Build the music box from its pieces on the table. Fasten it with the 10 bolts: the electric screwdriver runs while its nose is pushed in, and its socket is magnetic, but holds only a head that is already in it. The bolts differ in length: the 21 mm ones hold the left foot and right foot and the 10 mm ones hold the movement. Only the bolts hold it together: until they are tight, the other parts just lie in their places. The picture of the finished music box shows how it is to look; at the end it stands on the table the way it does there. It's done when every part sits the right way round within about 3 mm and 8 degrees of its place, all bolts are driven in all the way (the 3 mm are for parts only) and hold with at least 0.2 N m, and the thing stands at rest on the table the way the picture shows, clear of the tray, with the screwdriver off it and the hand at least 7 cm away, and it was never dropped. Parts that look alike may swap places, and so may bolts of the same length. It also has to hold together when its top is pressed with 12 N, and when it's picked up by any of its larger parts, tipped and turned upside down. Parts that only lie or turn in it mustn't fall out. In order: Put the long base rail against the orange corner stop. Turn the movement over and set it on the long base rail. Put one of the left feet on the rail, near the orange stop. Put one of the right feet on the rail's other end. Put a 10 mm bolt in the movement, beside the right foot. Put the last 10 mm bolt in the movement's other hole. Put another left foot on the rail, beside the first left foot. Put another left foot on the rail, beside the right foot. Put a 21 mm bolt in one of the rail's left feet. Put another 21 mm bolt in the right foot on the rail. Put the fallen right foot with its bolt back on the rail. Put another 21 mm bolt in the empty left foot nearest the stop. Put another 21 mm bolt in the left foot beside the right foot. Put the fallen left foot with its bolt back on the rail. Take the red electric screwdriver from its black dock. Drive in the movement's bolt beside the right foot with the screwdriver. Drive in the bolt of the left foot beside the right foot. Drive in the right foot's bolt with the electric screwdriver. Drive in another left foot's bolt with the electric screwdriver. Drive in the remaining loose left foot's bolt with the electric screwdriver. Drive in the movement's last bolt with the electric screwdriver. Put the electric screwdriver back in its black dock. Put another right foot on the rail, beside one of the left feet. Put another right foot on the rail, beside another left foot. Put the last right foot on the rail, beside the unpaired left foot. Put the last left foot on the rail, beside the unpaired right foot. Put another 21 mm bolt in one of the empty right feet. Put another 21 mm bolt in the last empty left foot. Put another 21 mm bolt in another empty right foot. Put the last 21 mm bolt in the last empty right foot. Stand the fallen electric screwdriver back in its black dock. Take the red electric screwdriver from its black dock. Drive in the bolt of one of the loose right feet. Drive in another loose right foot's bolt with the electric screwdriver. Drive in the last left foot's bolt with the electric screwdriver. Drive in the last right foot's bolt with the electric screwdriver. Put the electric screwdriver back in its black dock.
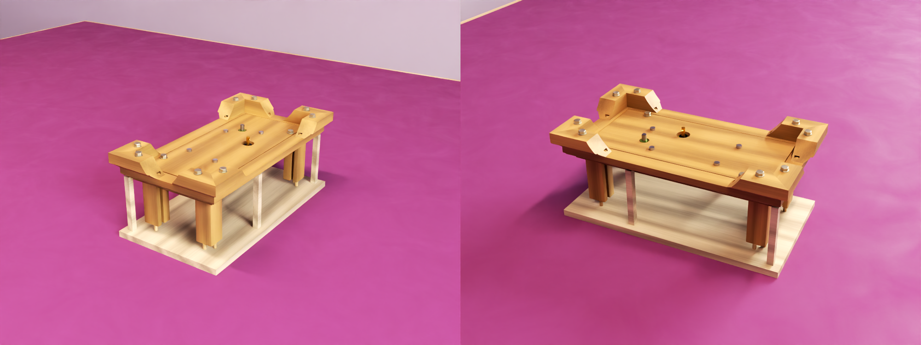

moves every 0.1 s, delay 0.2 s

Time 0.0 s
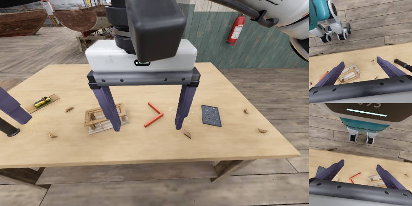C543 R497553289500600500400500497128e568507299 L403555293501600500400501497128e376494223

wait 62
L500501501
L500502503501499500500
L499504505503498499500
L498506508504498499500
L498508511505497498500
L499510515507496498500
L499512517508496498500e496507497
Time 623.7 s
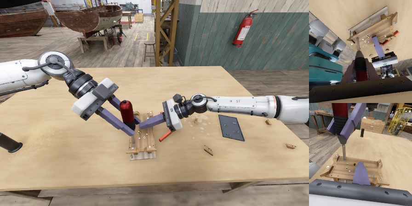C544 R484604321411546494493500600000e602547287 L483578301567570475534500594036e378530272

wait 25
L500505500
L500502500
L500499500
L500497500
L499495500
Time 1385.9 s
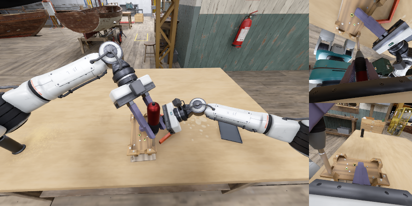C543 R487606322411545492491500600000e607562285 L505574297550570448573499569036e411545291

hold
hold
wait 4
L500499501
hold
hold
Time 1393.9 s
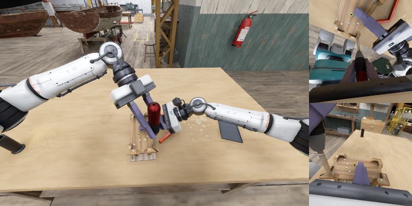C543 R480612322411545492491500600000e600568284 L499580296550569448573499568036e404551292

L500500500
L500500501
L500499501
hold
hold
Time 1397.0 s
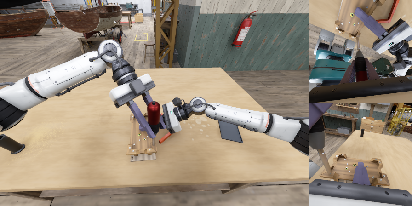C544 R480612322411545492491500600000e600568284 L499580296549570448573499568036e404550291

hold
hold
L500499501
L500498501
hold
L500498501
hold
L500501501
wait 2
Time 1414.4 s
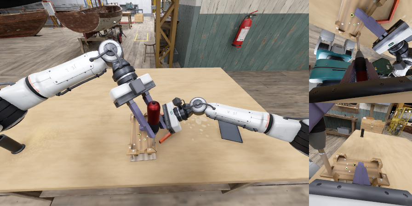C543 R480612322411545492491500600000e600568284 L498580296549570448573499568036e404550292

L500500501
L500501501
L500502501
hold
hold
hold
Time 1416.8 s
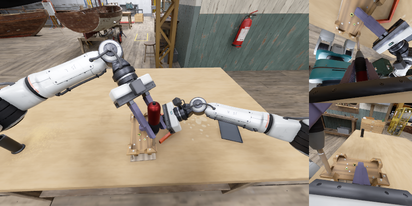C543 R480612322411545492491500600000e600568284 L499580296549570448573499568036e404550291

L499499502
L500500502
L500501501
L500501501
hold
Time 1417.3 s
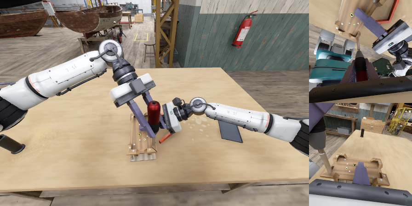C543 R480612322411545492491500600000e600568284 L499580296549570448573499568036e404550292

hold
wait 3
L500500501
L500499501
L499498500
L499499499
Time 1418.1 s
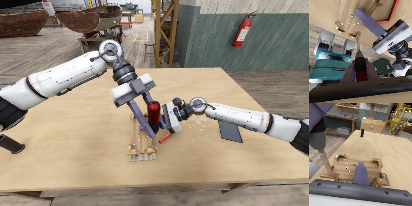C543 R480612322411545492491500600000e600568284 L499580297549570448573499568036e404550292

hold
L500501500
hold
hold
hold
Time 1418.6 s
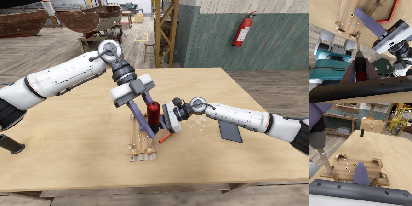C544 R480612322411545492491500600000e600568284 L498580296549570448573499568036e404550291

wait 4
L500499500
L500499501
L500499502
L500500502
L500501502
L500502501
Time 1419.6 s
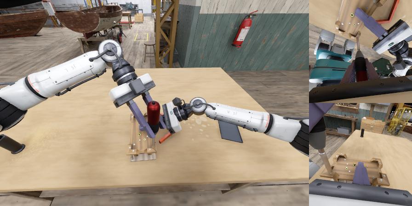C543 R480612322411545492491500600000e600568284 L498580296549570448573499568036e404550291

hold
hold
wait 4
L500503501
L500504500
hold
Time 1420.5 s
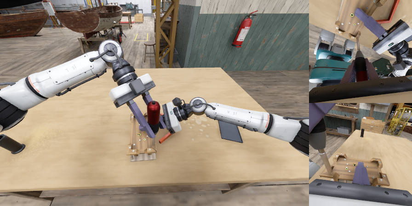C543 R480612322411545492491500600000e600568284 L498580296549570448573499568036e404550292

hold
L500503501
L500504501
hold
hold
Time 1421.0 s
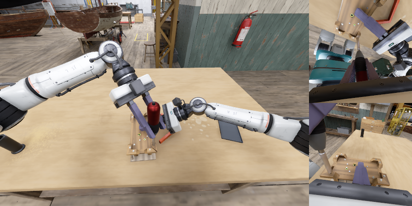C543 R480612322411545492491500600000e600568284 L499581296549570448573499568036e404551291

hold
hold
hold
hold
hold
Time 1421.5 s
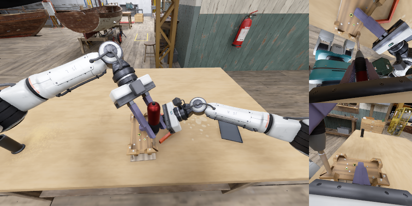C543 R480612322411545492491500600000e600568284 L499581296550570448573498568036e404551291

hold
L499504500
hold
hold
L499503501
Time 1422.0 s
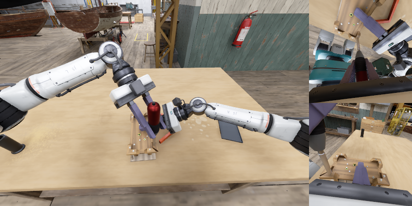C543 R480612322411545492491500600000e600568284 L499581296550570448573498568036e404551291

L499502501
L499501501
L500500500
L500500500
L500500501
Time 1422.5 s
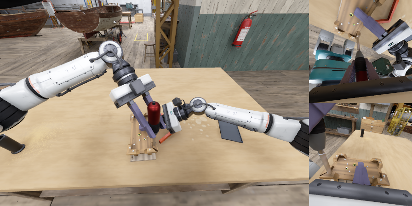C543 R480612322411545492491500600000e600568284 L499580296550570448573498568036e404550292

L500500501
L500499500
hold
hold
L500499501
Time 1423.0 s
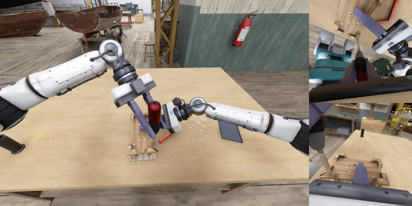C543 R480612322411545492491500600000e600568284 L499580296549570448573499568036e404550292

hold
hold
hold
hold
hold
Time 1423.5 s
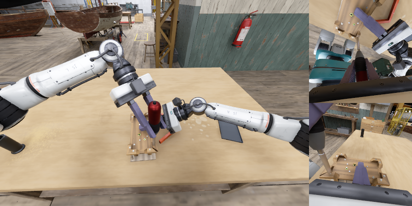C544 R480612322411545492491500600000e600568284 L499580296549570448573499568036e404550292

L499498501
L498498501
L498499501
L499501500
L500502500
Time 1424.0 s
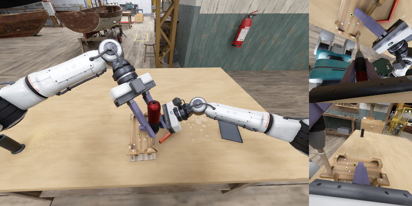C544 R480612322411545492491500600000e600568284 L499580296549570448573499568036e404550291

hold
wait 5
L500499501
L499498501
hold
hold
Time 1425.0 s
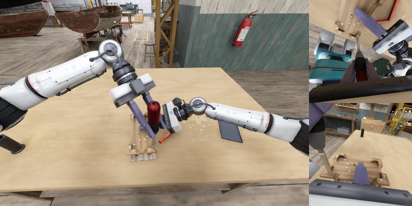C543 R480612322411545492491500600000e600568284 L499580296549570448573499568036e404550291

L500500501
L500502501
hold
hold
hold
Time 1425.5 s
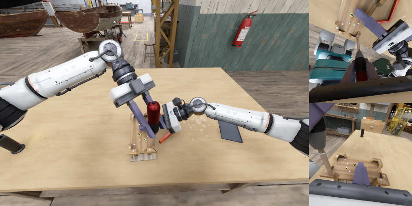C543 R480612322411545492491500600000e600568284 L498580296549570448573499568036e404550291

hold
hold
hold
L500500501
L500499501
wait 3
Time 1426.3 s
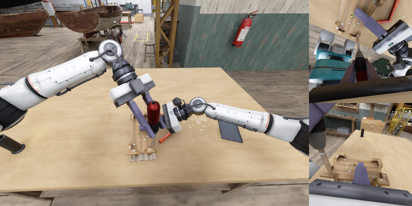C543 R480612322411545492491500600000e600568284 L498580296549570448573499568036e404550292

L499501501
hold
hold
L500501501
hold
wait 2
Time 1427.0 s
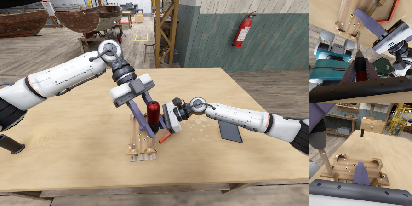C543 R480612322411545492491500600000e600568284 L498580296549570448573499568036e404550291

L500500500
L500499500
L499498501
L499498501
L500499500
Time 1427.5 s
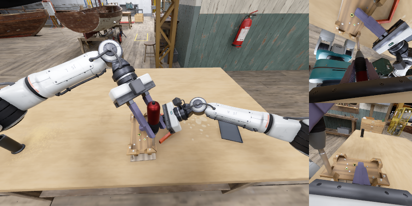C543 R480612322411545492491500600000e600568284 L498580296549570448573499568036e404550291

L500500500
L500501500
hold
hold
hold
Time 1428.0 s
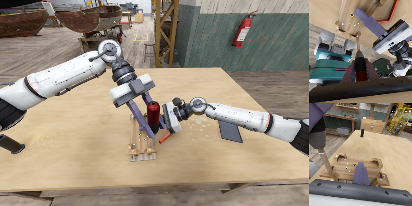C543 R480612322411545492491500600000e600568284 L498580296549570448573499568036e404550291

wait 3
L500499501
L500498501
hold
L500498502
L500500502
L500501501
hold
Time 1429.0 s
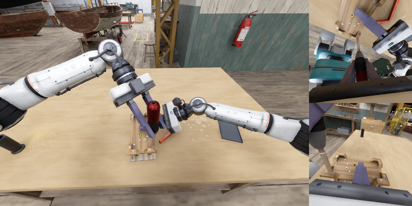C544 R480612322411545492491500600000e600568284 L498580297549570448573499568036e404550291

hold
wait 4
L500500501
L500498501
L500498500
L500498499
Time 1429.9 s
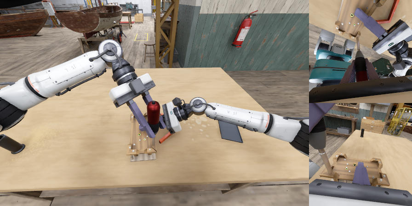C543 R480612322411545492491500600000e600568284 L498580297549570448573499568036e404550291

L500499499
L500501500
hold
hold
hold
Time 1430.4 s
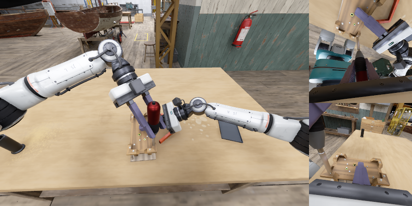C544 R480612322411545492491500600000e600568284 L499580296549570448573499568036e404550291

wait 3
L500500500
L500499500
L500498501
L500498502
L500498502
L500500502
L500501502
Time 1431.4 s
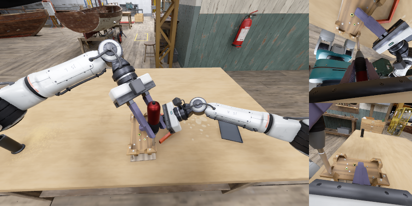C544 R480612322411545492491500600000e600568284 L499580296549570448573499568036e404550291

hold
hold
hold
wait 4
L499498500
hold
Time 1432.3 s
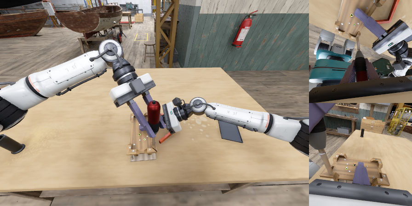C543 R480612322411545492491500600000e600568284 L499580297549570448573499568036e404550292

L499498500
L499500501
L499501501
hold
hold
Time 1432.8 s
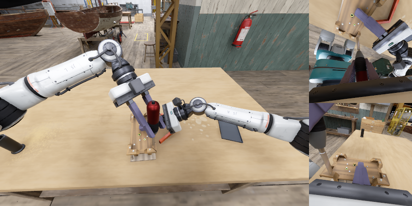C544 R480612322411545492491500600000e600568284 L498580296549570448573499568036e404550291

hold
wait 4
L500499500
L500498500
L500498500
L500499500
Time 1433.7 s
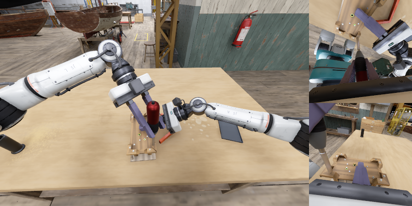C543 R480612322411545492491500600000e600568284 L498580296549570448573499568036e404550291

L500501500
hold
hold
hold
hold
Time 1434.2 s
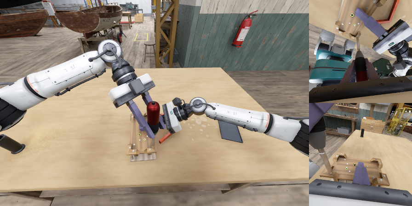C543 R480612322411545492491500600000e600568284 L498580296549570448573499568036e403550291

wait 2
L500501500
L500502501
L501503501
L501504501
L501504500
hold
L500504500
hold
